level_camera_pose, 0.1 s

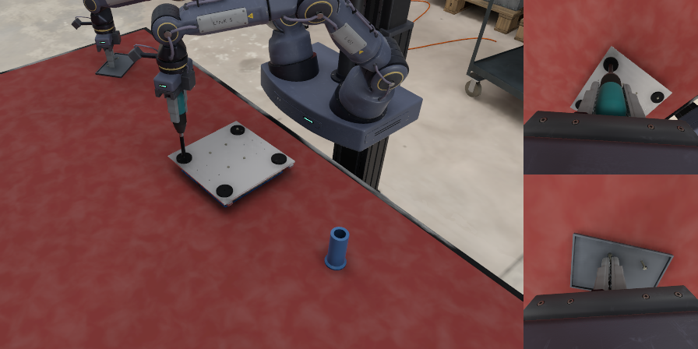R -512 857 1522, 0 100 0, -6 0 100, 2. L -196 684 983, 0 100 0, 30 0 95, 35. Base. Camera 872, 0 67 74, 100 0 0
R372714630500600500494500600002 L451671496500600500530500595035 B500500500

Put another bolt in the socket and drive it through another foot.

R372714630500600500494500600000 L451671496500600500530500595001
